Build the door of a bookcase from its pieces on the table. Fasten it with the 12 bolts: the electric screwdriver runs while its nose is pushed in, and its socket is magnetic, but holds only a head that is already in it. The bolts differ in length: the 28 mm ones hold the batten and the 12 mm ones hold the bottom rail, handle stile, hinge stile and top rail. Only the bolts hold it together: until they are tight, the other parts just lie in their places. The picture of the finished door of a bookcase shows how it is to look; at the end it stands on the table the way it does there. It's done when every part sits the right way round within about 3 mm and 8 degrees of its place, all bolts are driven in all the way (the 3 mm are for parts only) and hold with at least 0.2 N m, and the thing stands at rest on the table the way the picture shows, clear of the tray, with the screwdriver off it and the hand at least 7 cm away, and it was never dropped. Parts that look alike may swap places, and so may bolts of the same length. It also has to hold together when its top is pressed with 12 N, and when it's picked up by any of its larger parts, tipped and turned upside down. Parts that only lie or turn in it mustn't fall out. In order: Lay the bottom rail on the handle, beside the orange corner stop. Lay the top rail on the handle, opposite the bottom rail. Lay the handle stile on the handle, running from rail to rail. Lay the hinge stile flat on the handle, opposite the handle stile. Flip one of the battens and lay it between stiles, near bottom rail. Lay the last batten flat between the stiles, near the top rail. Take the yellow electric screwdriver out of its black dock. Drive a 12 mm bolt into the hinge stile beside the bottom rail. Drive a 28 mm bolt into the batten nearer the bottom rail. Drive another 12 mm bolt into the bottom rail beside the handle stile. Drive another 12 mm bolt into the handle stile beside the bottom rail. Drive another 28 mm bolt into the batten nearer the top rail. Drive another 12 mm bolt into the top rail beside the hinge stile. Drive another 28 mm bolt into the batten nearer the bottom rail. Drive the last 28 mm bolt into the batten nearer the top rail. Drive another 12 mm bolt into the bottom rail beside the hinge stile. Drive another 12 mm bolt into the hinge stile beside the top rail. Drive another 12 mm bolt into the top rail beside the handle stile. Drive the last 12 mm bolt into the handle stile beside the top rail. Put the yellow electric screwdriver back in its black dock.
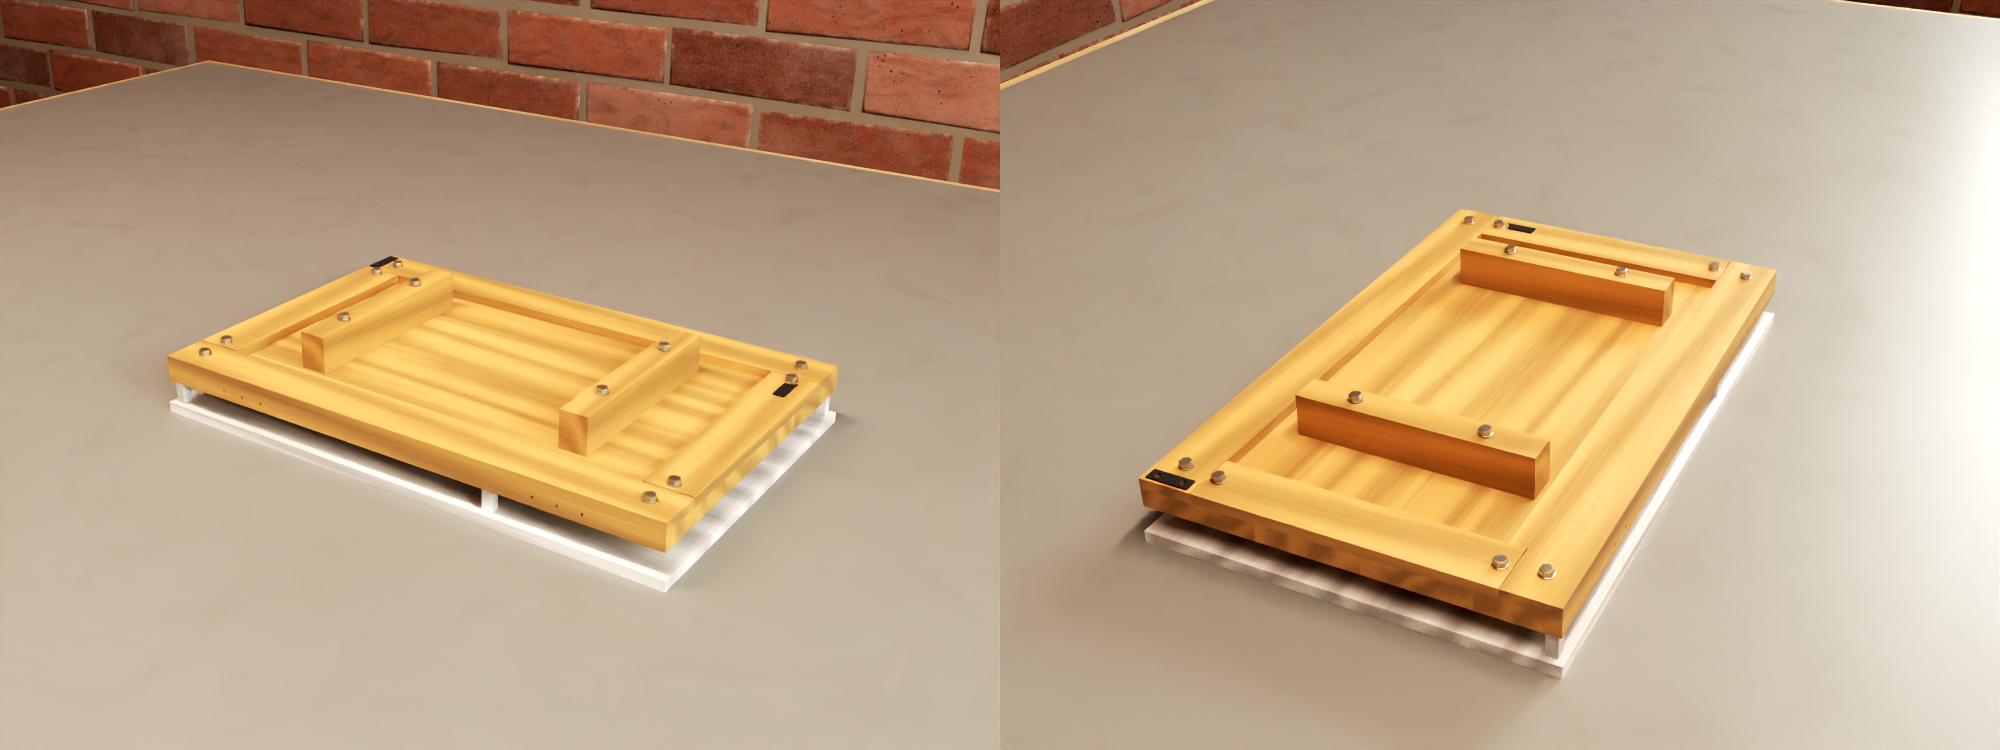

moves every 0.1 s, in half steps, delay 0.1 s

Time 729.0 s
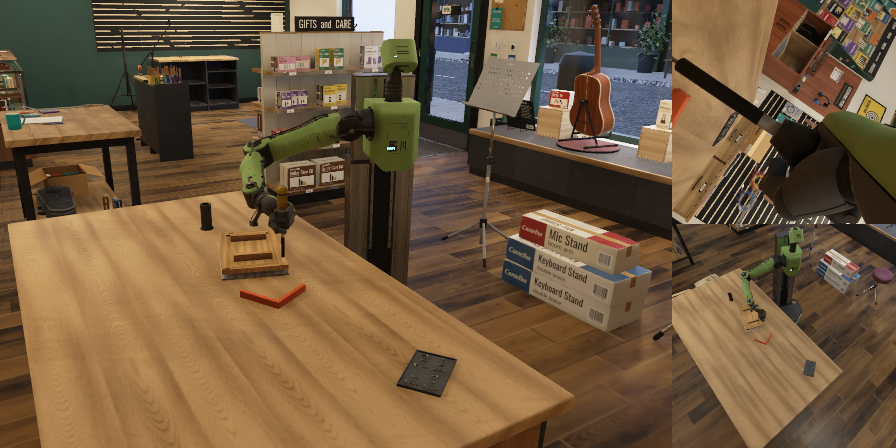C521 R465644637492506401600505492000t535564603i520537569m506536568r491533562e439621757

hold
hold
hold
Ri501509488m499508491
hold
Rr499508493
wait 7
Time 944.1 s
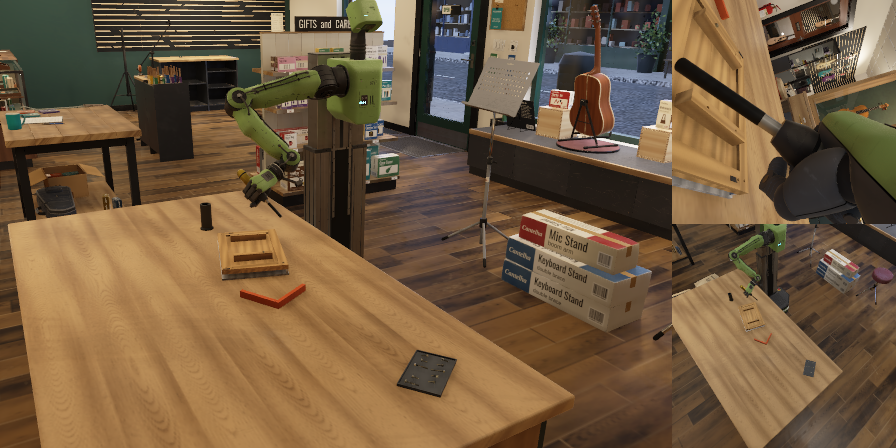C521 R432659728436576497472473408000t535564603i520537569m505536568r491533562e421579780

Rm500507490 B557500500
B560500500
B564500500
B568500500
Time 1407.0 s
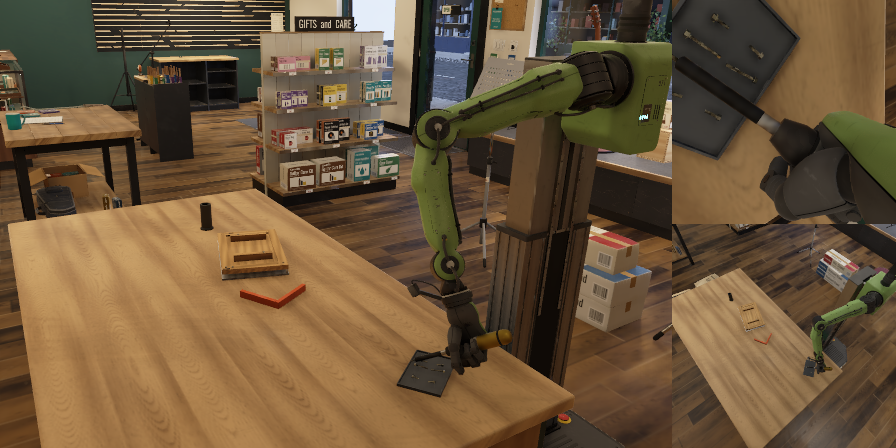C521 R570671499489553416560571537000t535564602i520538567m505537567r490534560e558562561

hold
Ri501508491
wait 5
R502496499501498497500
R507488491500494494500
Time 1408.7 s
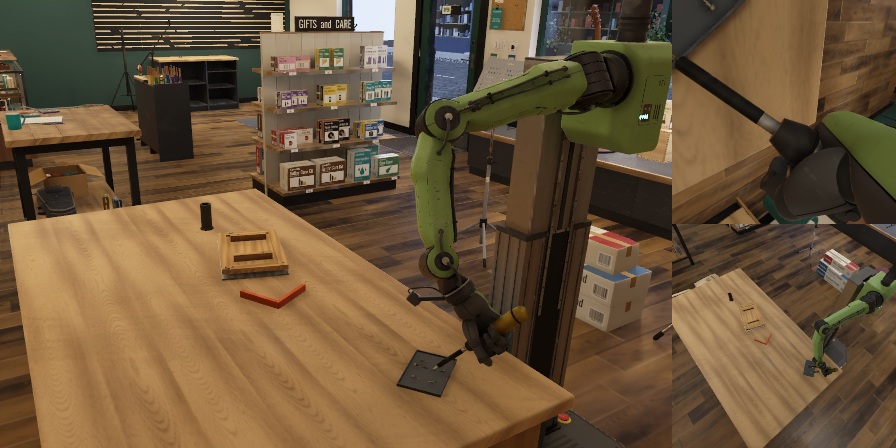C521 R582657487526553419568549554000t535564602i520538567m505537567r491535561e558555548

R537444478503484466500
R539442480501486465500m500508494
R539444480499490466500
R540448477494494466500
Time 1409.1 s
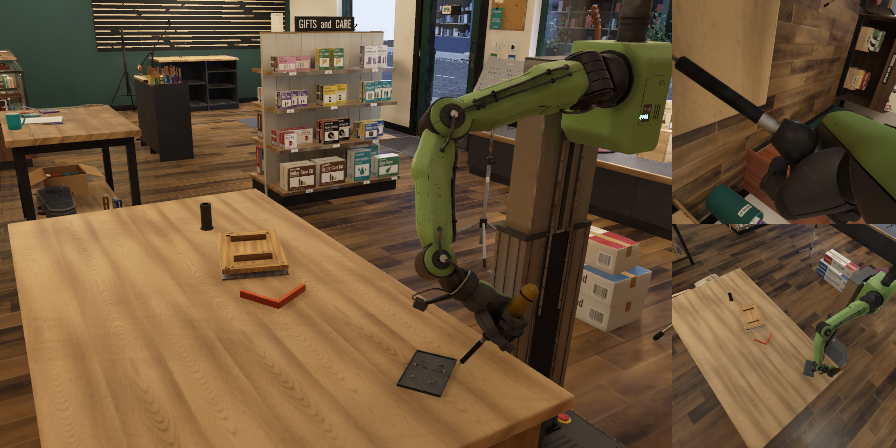C521 R590646483547545424571531563000t535564602i521538567m505537567r491535561e559554543

R541454474490500465500i501508491
R542462472484504466500
R544470471483508468500i500508491
R546478470483512468500
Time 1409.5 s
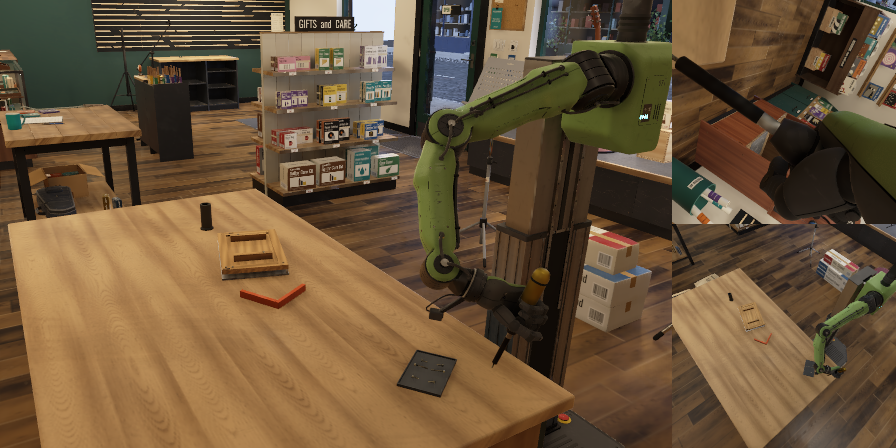C521 R599636477556526421578518560000t535564602i521538567m505537567r491535561e560560545

R546486470483514470500
R543494474485516474500r499507493
R540500477489516479500
R532504483493514483500m500508494
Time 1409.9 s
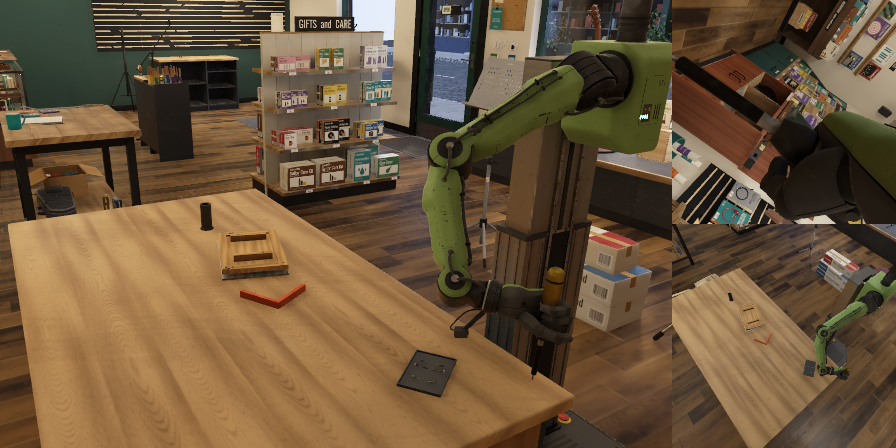C521 R608633471551505414586507551000t535564602i520538567m505537567r491534560e565573550

R523504486495510487500
R512502493
hold
R500500500503500501500
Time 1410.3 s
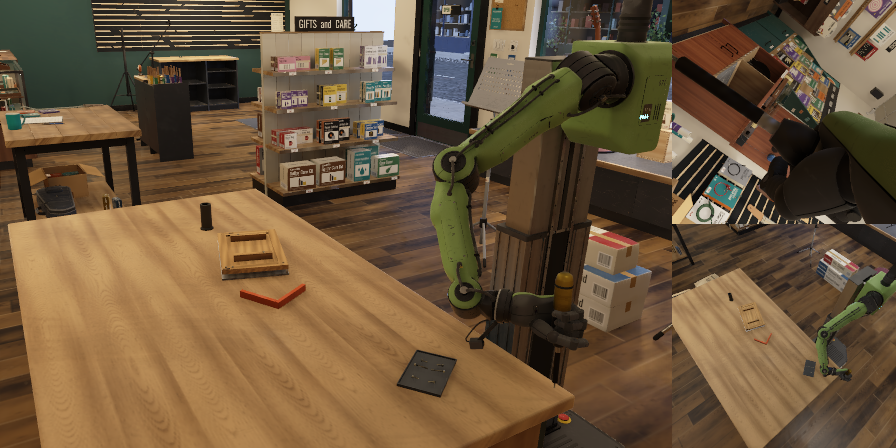C521 R612633468545498411589502545000t535564602i520538567m505537567r490534560e569581552

hold
Rr499508494
hold
B498500500
B493500500
R501498502 B487500500
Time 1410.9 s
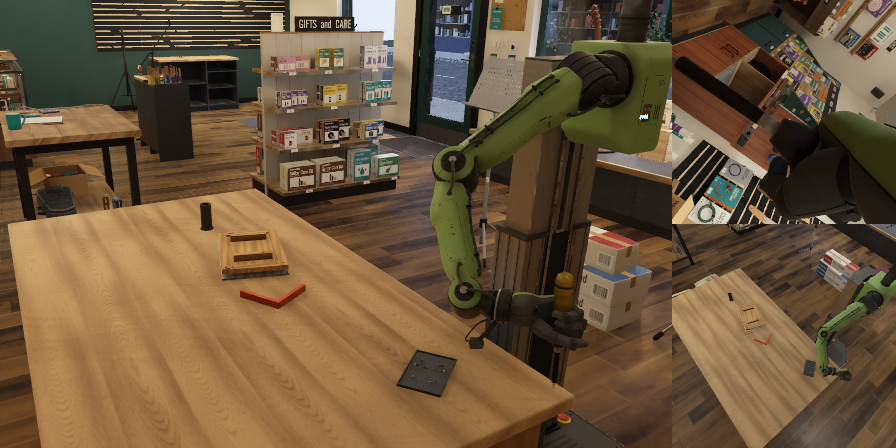C521 R612633468545499411589502545000t535564602i520538567m505537567r490535561e569581552

B480500500
B474500500
B468500500
B463500500
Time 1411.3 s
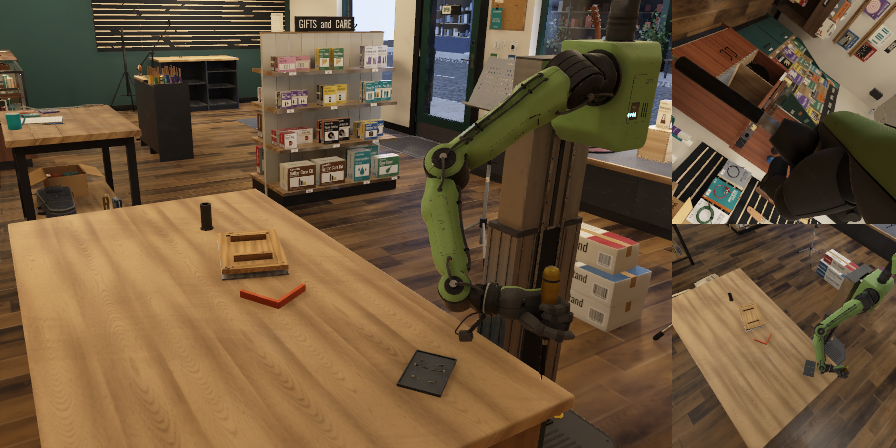C521 R608633476546499411589502546000t535564602i520538567m505537567r490535561e565581559

B458500500
Ri501508490m501508494 B453500500
B448500500
B443500500
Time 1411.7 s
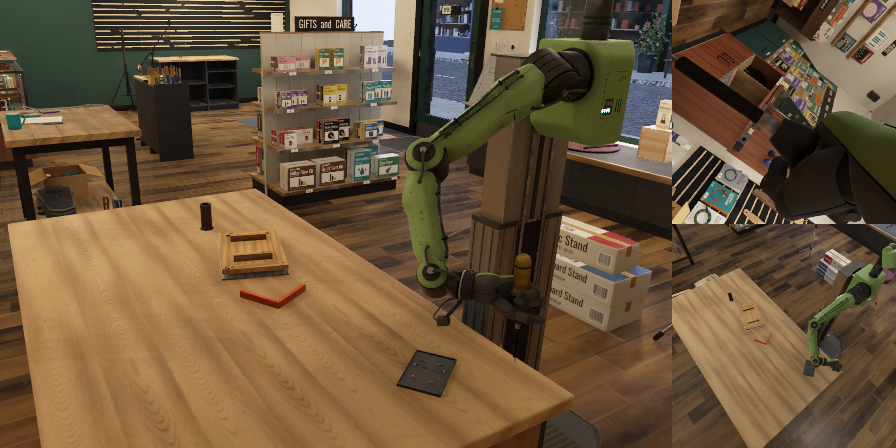C521 R599633492546499411589502546000t535564602i520538567m506537567r490535561e557581574

B439500500
B436500500
Rm500508494r500508494 B433500500
B429500501
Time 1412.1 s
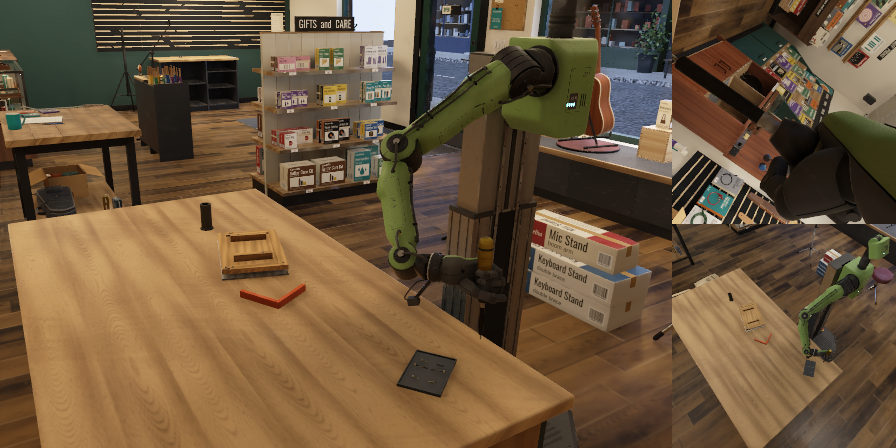C521 R586633515546499411589502546000t535564602i520538567m506537567r490535561e545581595

Rm499508494 B426500501
B425500500
B424500500
B423500500
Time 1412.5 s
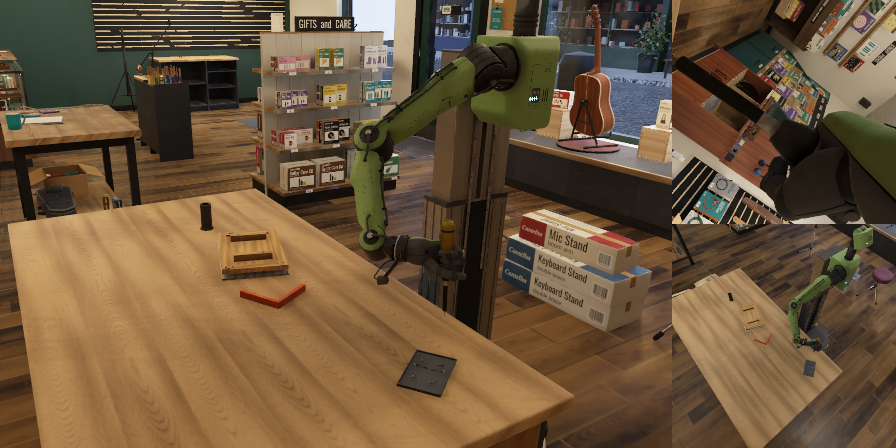C521 R571633541546499411589502546000t535564602i520538567m505537567r491535561e530581622

B422500500
B423500500
B424500500
B425500500
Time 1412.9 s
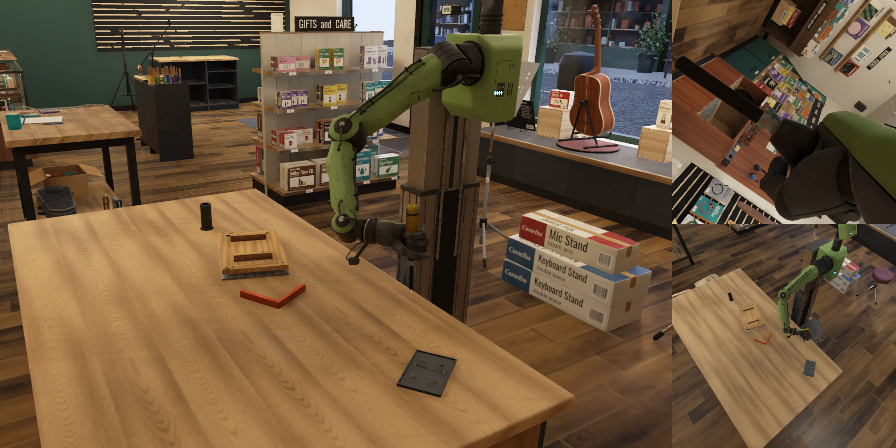C521 R555633570546499411589502546000t535564602i520538567m505537567r491535561e514581650

B426500500
Rr499508494 B429500501
B431500501
B434500500
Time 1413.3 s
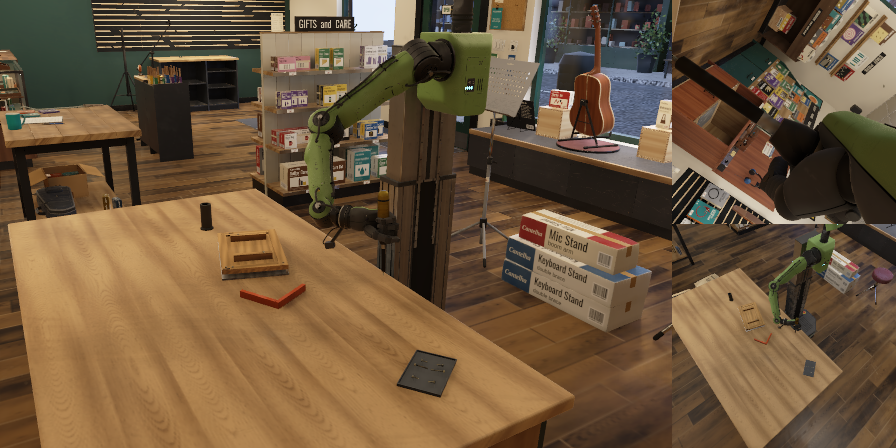C521 R540633596546499411589502546000t535564602i520538567m505537567r491535561e499581676

B438500500
Ri501509491 B442500500
B446500500
B450500500
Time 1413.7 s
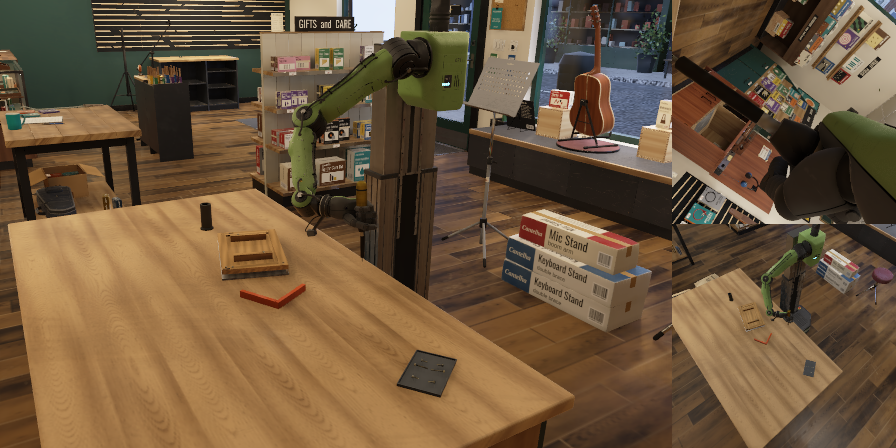C521 R528633618546499411589502546000t535564602i520538567m505537567r491535561e486581699

B455500500
B461500500
B467500500
Rm500507493 B472500500
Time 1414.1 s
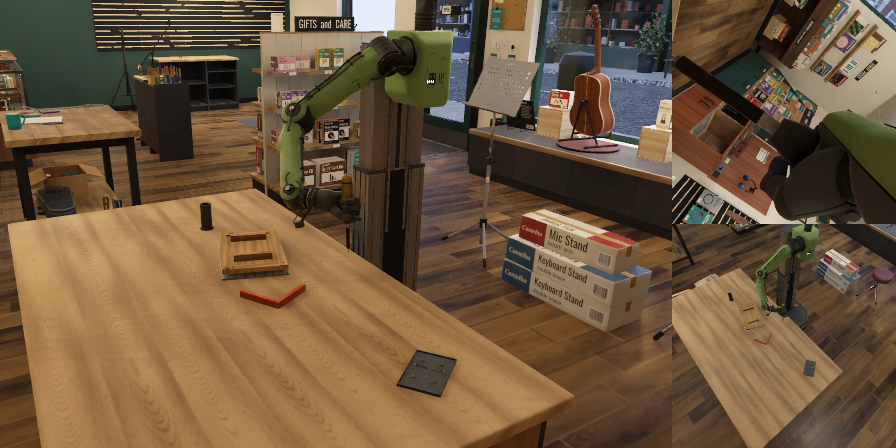C521 R519633634546498411589502546000t535564602i520538567m505537567r491535561e476581716

Rr499507493 B478500500
B484500500
B490500500
B496500499
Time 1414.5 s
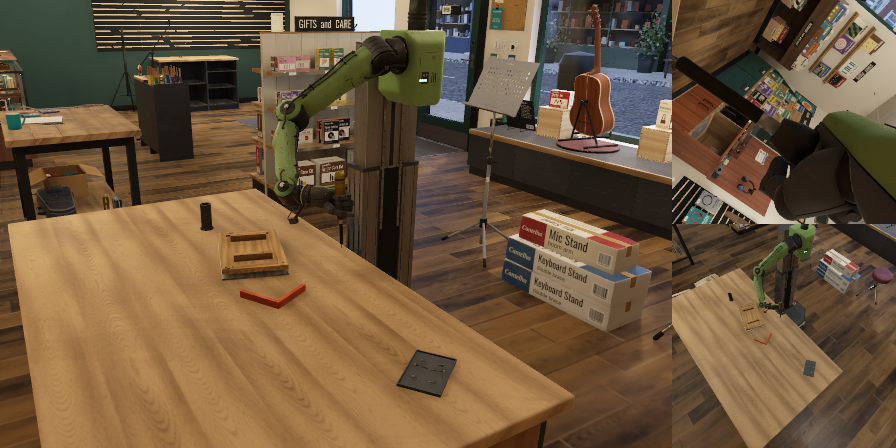C521 R515633642546498411589502546000t535564602i520538567m505537566r490534560e472581724

R497502499 B500500493
R486506502500502500500 B501500481
R466512507500504500500m500508494r499508494 B500500467
R450516516500506500500 B500500455
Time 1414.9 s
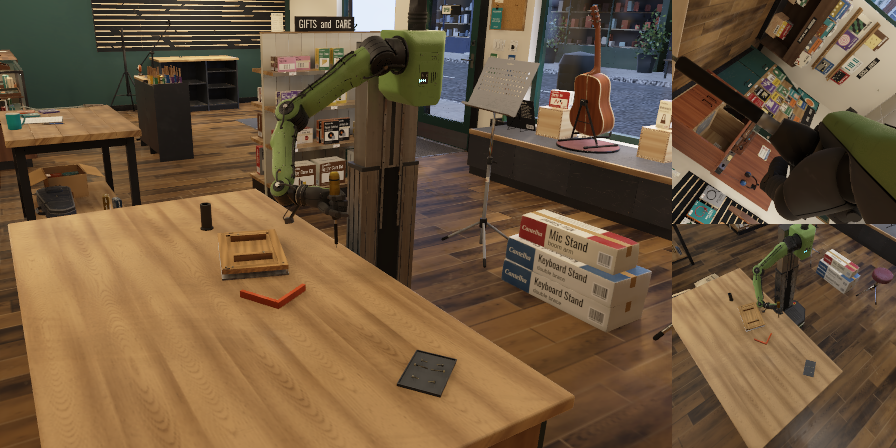C521 R508634644542498409591502542000t535564602i520538567m505537566r490534560e470581727

R446516520500506500500 B500500445
R450514521500506500500 B500500436
R456512518500506500500 B500500428
R465510519500506500500 B500500423
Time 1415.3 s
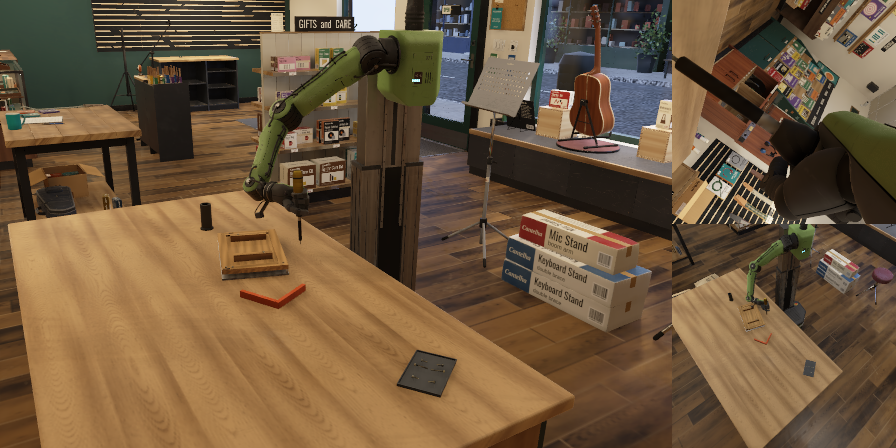C521 R476637661523498403597502523000t535564602i520538567m505537567r490534560e465583743

R472508520 B500500420
R481504517500504500500i500508491 B500500420
R490502508 B500500422
R501500497 B500500426
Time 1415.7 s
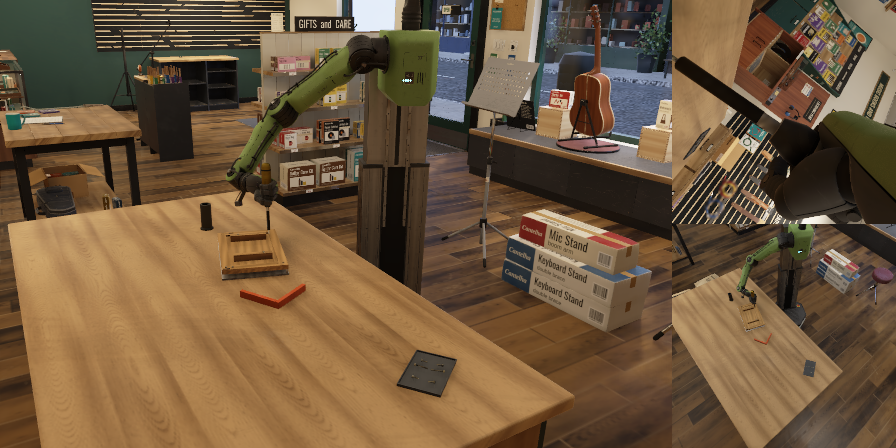C521 R447639690498497400600501498000t535564602i520538567m505537566r490535560e460584767

R509496490r500508494 B500500431
R515494483502498499500 B500500439
R520492475m500508495 B500500449
R525490466503496501500i501508491 B500500460
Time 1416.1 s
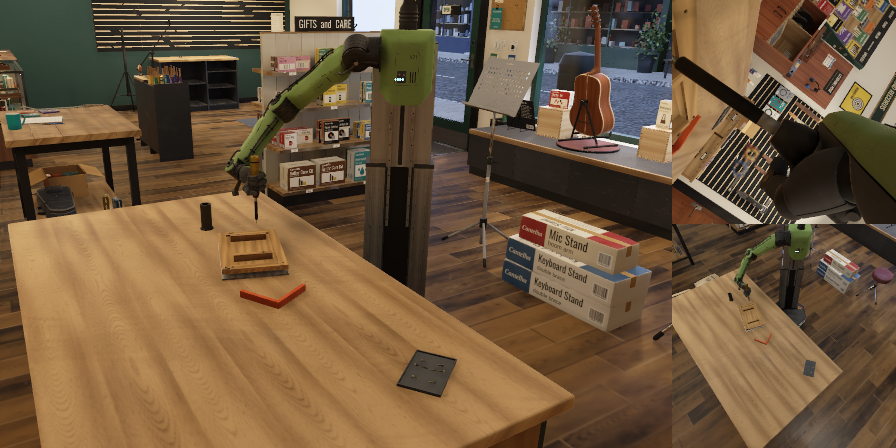C521 R434638712479497402598501479000t535564602i520538567m505537566r491535560e460584789

R530486457503494501500 B500500472
R535484453504494500500 B500500486
R535482453504494498500
R531482459
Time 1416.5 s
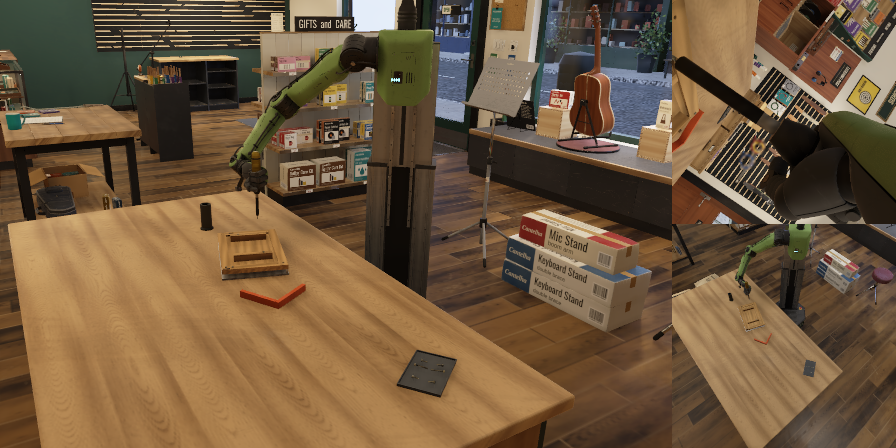C521 R435636713476498403597502476000t535564602i520538567m505537567r491535560e461582799

R523486471502496499500
R512492487
R505496496
Rr499508494
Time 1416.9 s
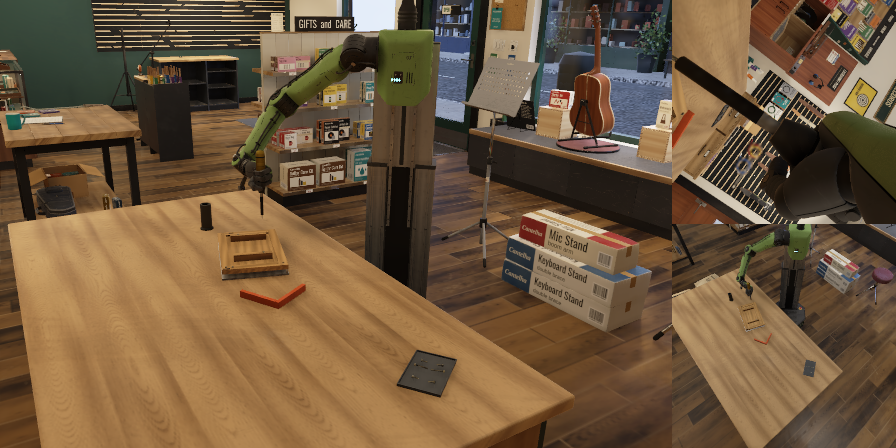C521 R439633707478498402598502478000t535564602i520538567m505537567r491535560e460581799

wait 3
Rm500508494
hold
Ri501508491
R502506499502504499500
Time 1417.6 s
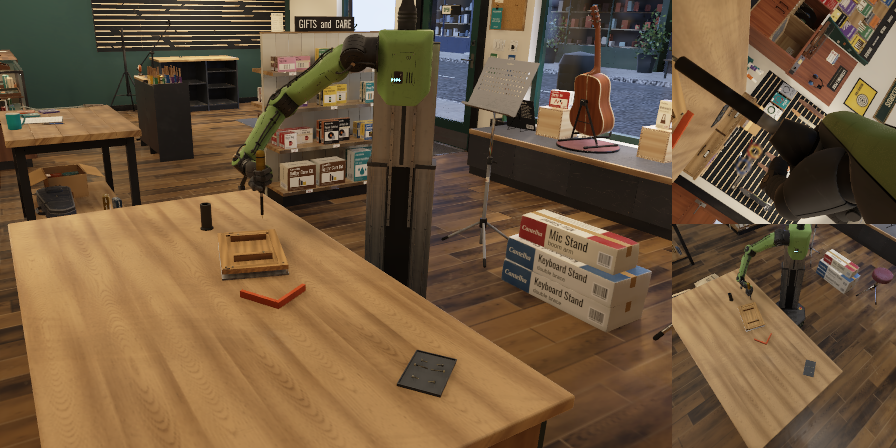C521 R440633707478498402598502478000t535564602i520538567m505537567r490535560e460581799

R504518498503508501500
R506530498504514500500
R506536498506516500500
R506536498506516500500
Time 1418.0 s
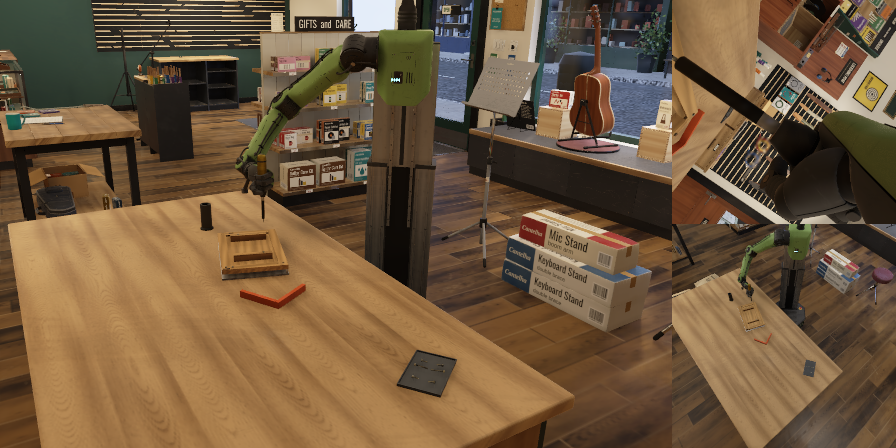C521 R440638707472500404596502472000t535564602i520538567m506537567r490535560e462583800

R506530498506514500500
R504520498
R503508501502504499500
hold
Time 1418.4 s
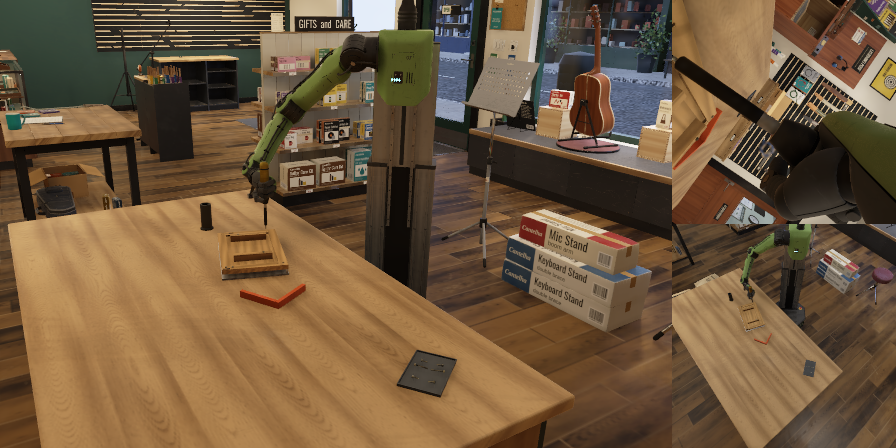C521 R440644707464502407593503464000t535564602i520538567m506537567r490535560e466588801

hold
hold
hold
hold
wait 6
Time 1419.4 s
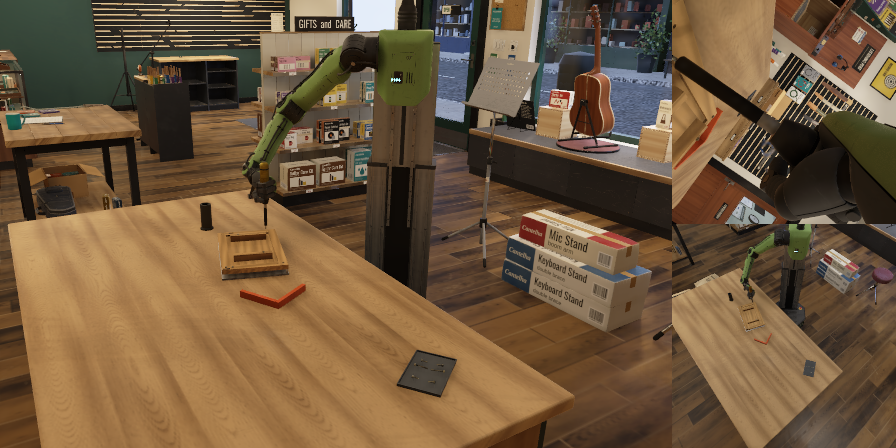C521 R440644707464502407593503464000t535564602i520538567m506537567r490535560e466588801

hold
hold
hold
hold
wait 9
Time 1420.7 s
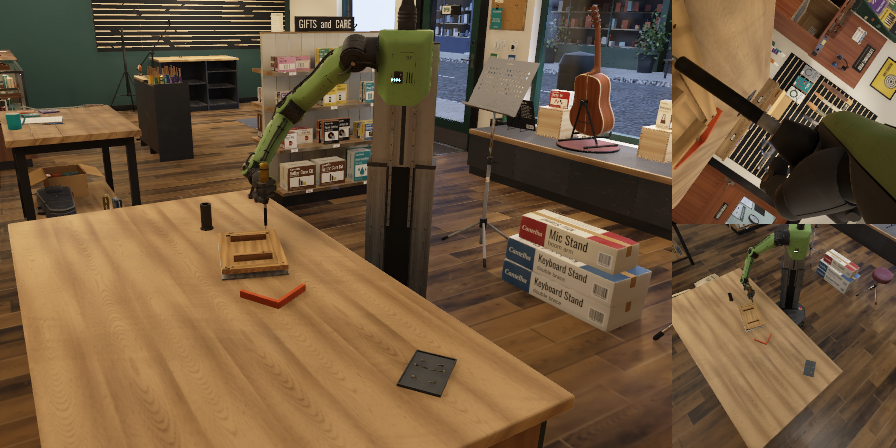C521 R440644707464502407593503464000t535564602i520538567m506537567r490535560e466588801

hold
hold
hold
hold
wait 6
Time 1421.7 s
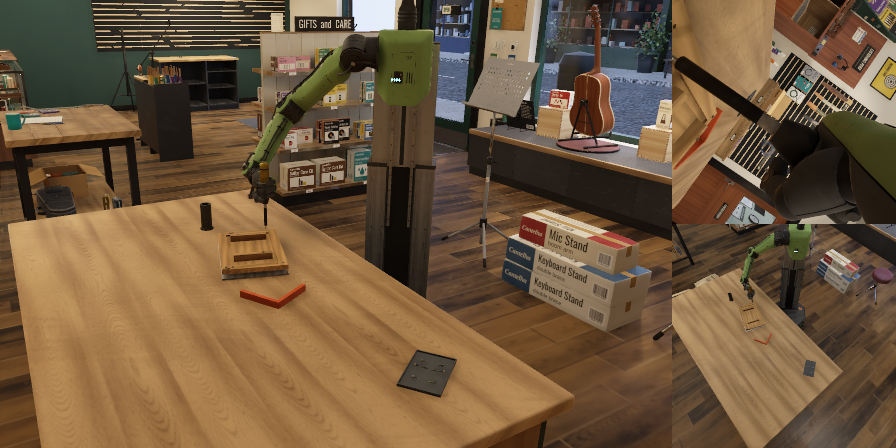C521 R440644707464502407593503464000t535564602i520538567m506537567r490535560e466588801

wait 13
Ri502508491
hold
hold
hold
Ri501508491
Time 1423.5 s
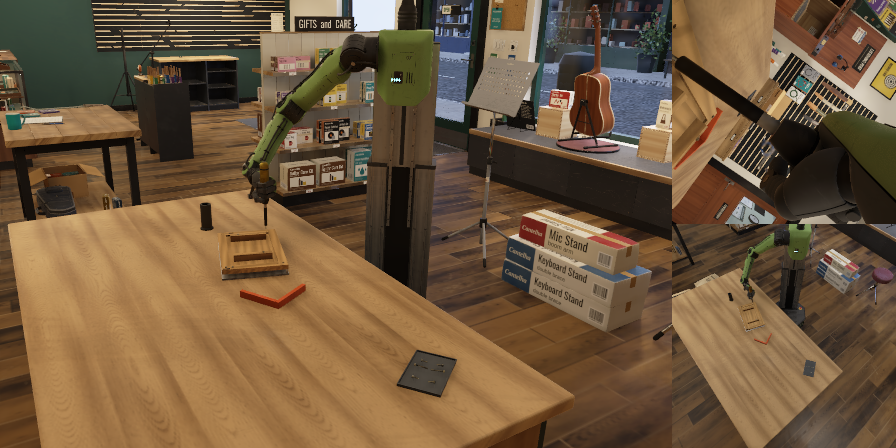C521 R440644707464502407593503464000t535564602i520538567m506537567r490535560e466588801

hold
Ri500508491
hold
hold
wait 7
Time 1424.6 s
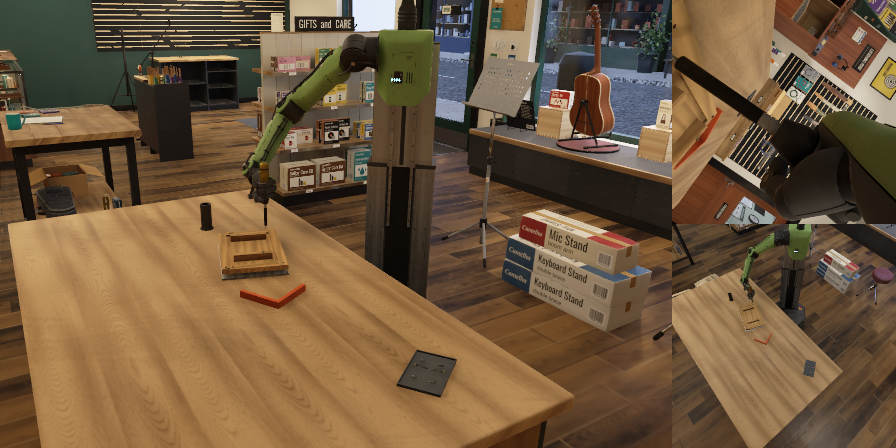C521 R440644707464502407593503464000t535564602i520538567m506537567r490535560e466588801

hold
hold
hold
hold
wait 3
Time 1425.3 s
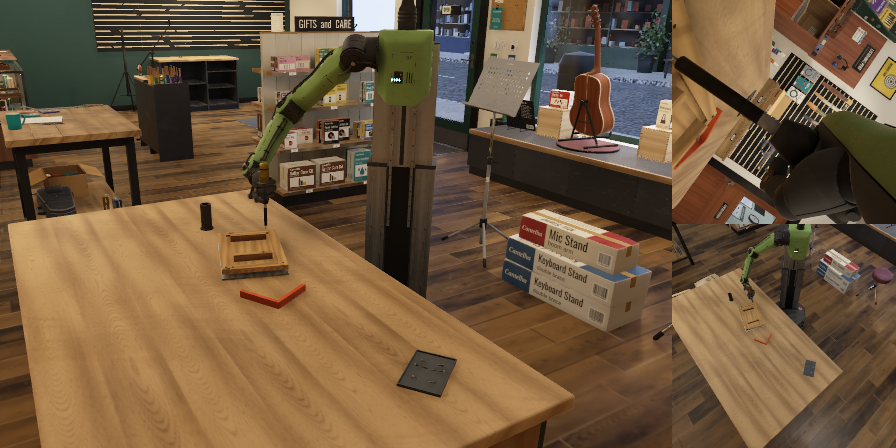C521 R440644707464502407593503464000t535564602i520538567m506537567r490535560e466588801

hold
hold
hold
hold
Rr499507493
Rm499508494
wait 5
Rm500508494
Rr500508494
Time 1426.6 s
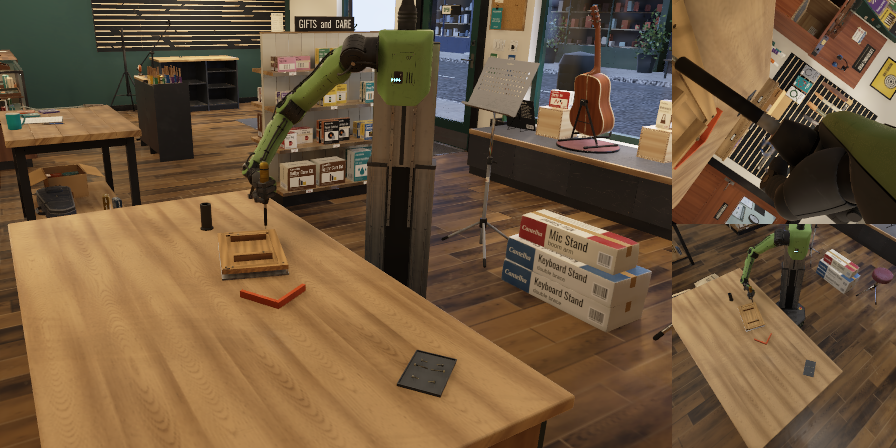C521 R440644707464502407593503464000t535564602i520538566m505537566r491535560e466588801

hold
hold
Rm500508494
hold
hold
hold
Rr499508494
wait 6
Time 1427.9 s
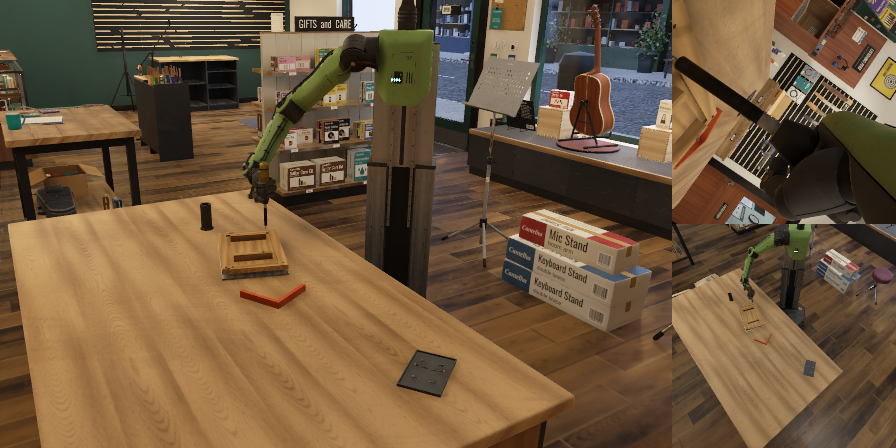C521 R440644707464502407593503464000t535564602i520538566m505537566r491535560e466588801

Rm501508494
hold
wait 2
Rm500508494
hold
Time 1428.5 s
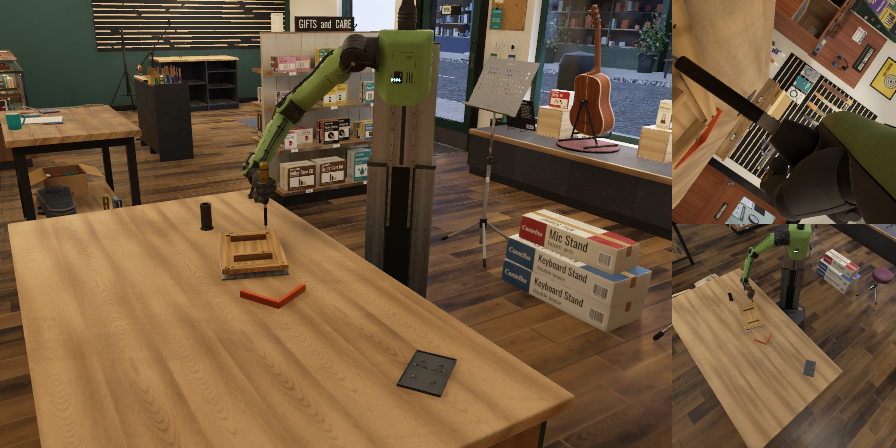C521 R440644707464502407593503464000t535564602i520538566m506537566r491535560e466588801

hold
Rm499508494
hold
hold
hold
hold
hold
Rm500508495
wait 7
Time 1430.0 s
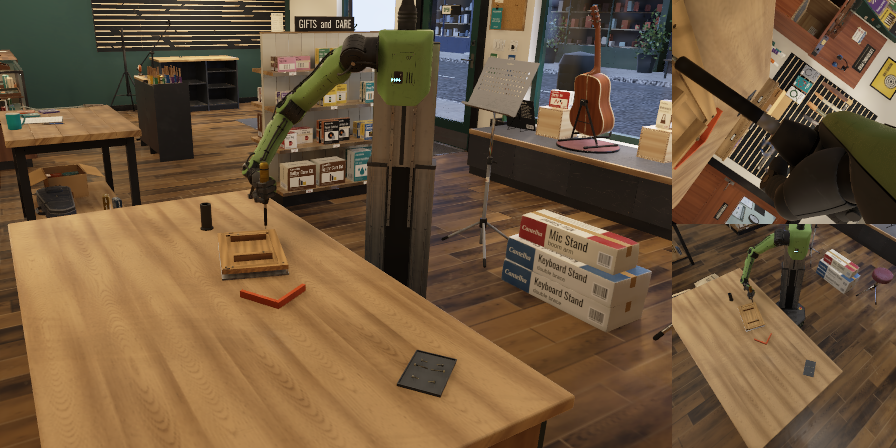C521 R440644707464502407593503464000t535564602i520538567m505537567r491535560e466588801

Rm500508494
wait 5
Ri501508491
hold
hold
hold
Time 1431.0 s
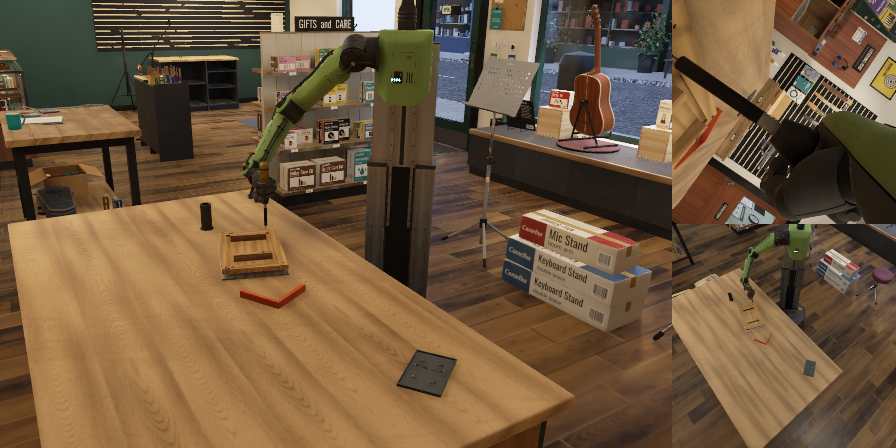C521 R440644707464502407593503464000t535564602i520538566m505537567r491535560e466588801

hold
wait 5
Rr499508495
hold
hold
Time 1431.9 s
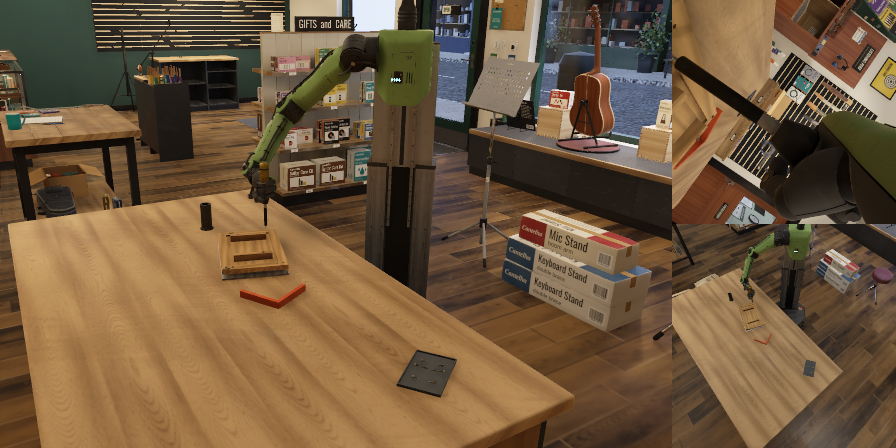C521 R440644707464502407593503464000t535564602i520538567m505537567r490535561e466588801

Rr499508494
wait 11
Rr500507493
hold
hold
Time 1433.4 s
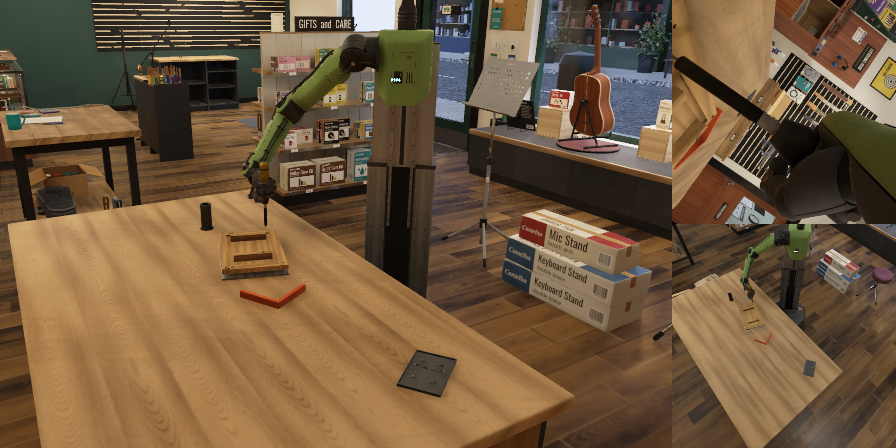C521 R440644707464502407593503464000t535564602i520538566m505537567r491535560e466588801

hold
hold
hold
hold
Rr499508494
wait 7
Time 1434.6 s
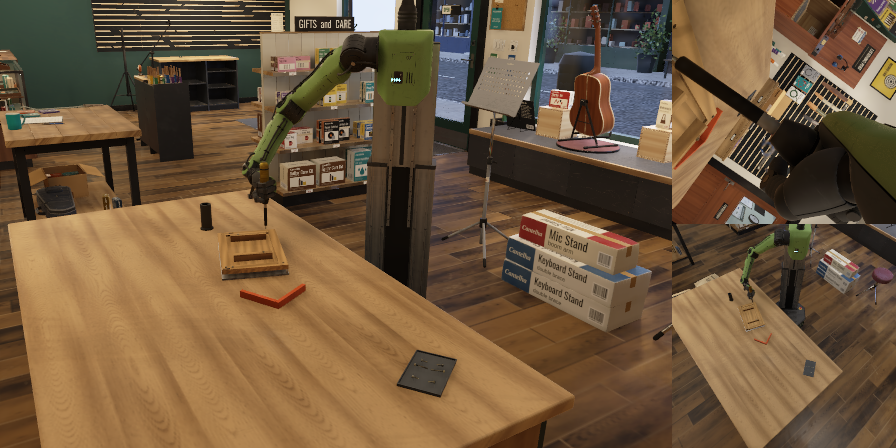C521 R440644707464502407593503464000t535564602i520538566m505537567r490535560e466588801

hold
hold
hold
hold
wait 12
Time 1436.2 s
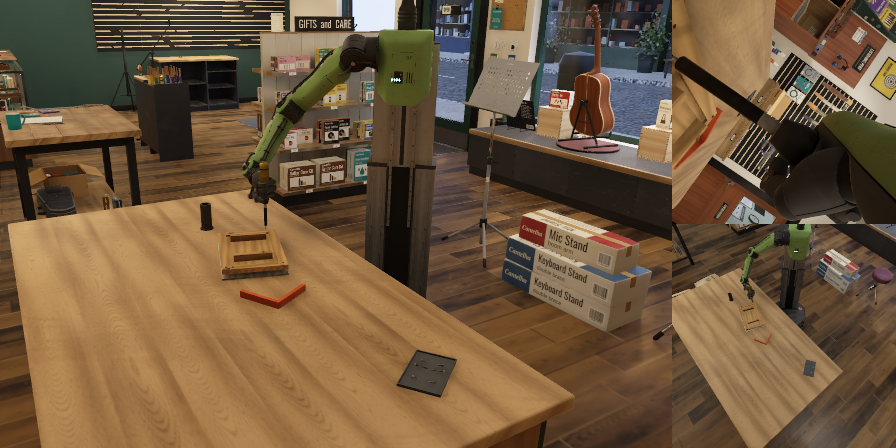C521 R440644707464502407593503464000t535564602i520538566m505537567r490535560e466588801

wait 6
Ri500509491
hold
hold
hold
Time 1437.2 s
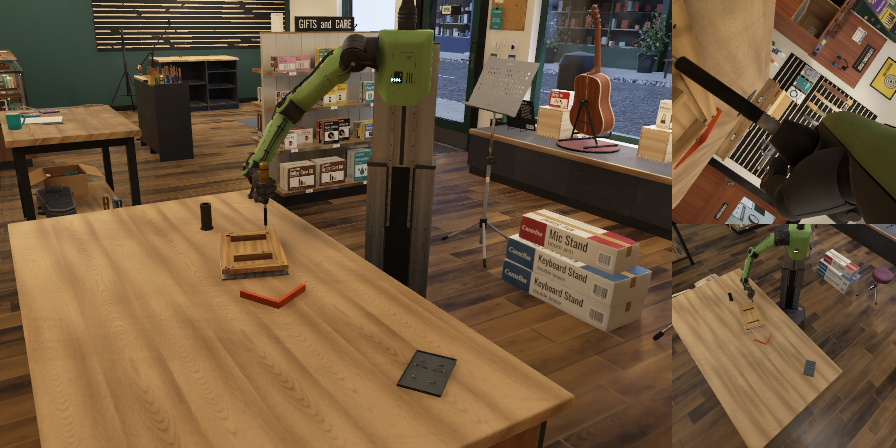C521 R440644707464502407593503464000t535564602i520539567m505537567r490535560e466588801

hold
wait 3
Ri501508491
hold
hold
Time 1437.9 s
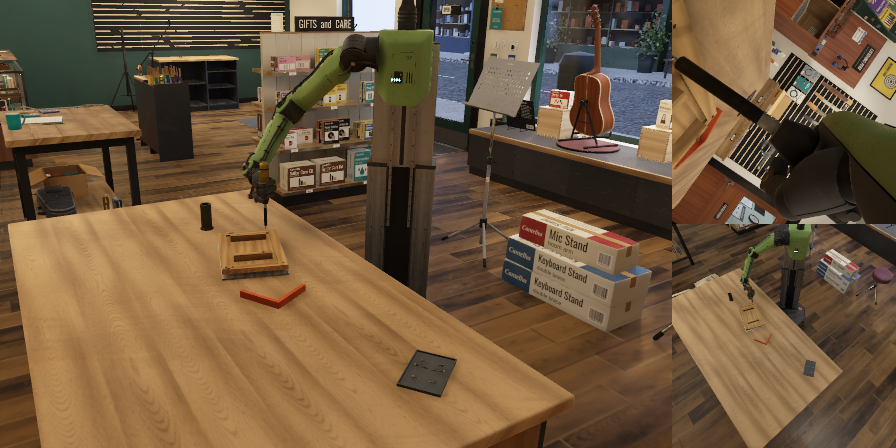C521 R440644707464502407593503464000t535564602i520538567m505537567r490535560e466588801

hold
Rr500508495
hold
hold
Ri501508491r499508494
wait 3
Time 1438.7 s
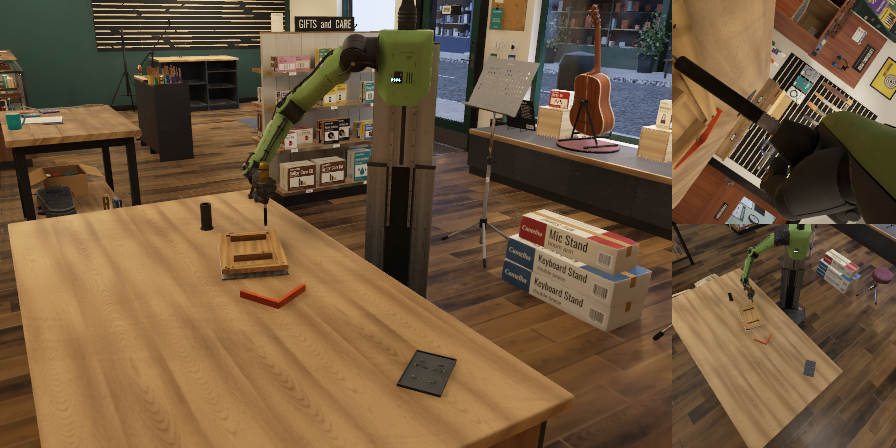C521 R440644707464502407593503464000t535564602i520539567m505537567r491535561e466588801

hold
R500502500
R500508500502504499500
R500510500
R500506500502504499500
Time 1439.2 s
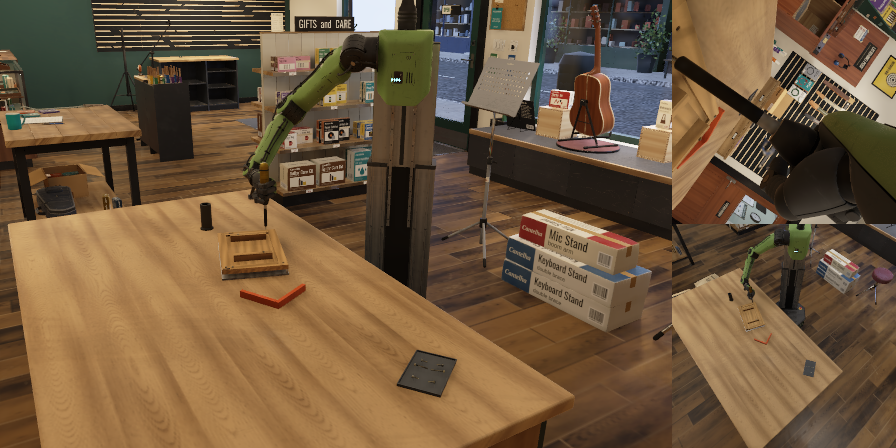C521 R440645707463502407593503463000t535564602i520539567m505537567r491535561e466588801

hold
R500500500
hold
Rr499507493
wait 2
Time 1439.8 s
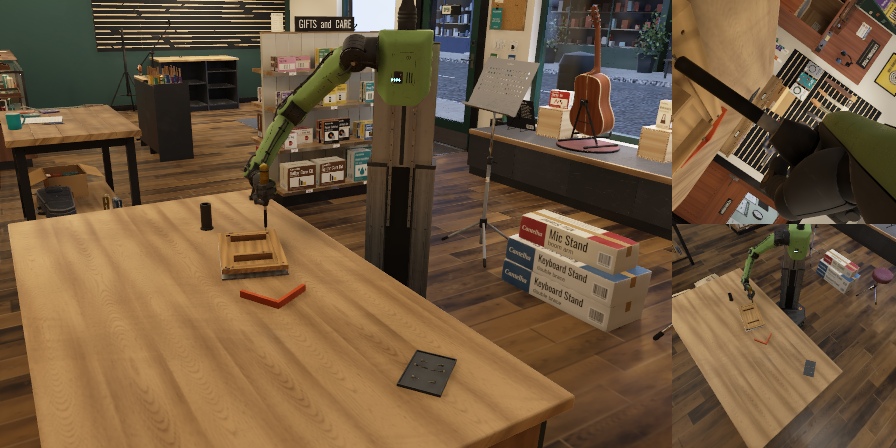C521 R440645707462502408592503462000t535564602i520538567m505537567r490535561e467589801

hold
hold
hold
hold
hold
hold
Rr500508494
hold
hold
hold
hold
hold
hold
Rr499508494
hold
hold
Ri502508491
hold
hold
hold
Ri501508491
hold
Ri500508491
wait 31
Rr499508494
hold
hold
hold
hold
hold
hold
hold
hold
hold
hold
hold
hold
hold
hold
hold
hold
hold
R501500502
hold
hold
R502500499
hold
hold
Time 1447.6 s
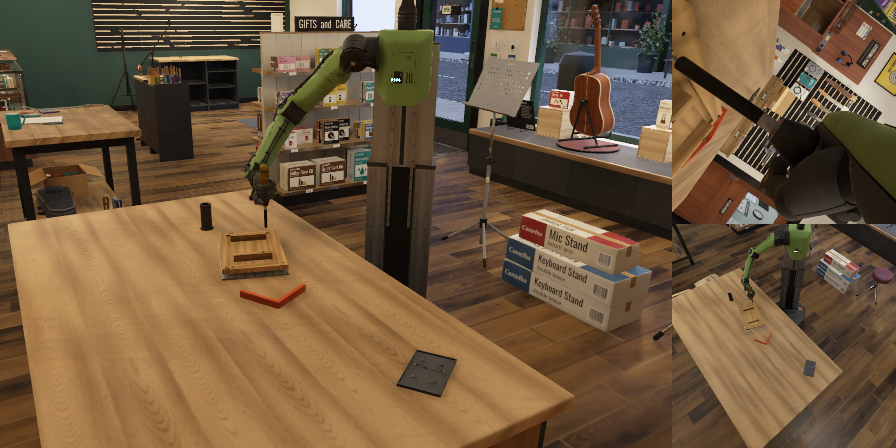C521 R440646708462503408592503462000t535564602i520538567m505537567r490535560e467589801

R500500500
R500502500502502499500
hold
hold
hold
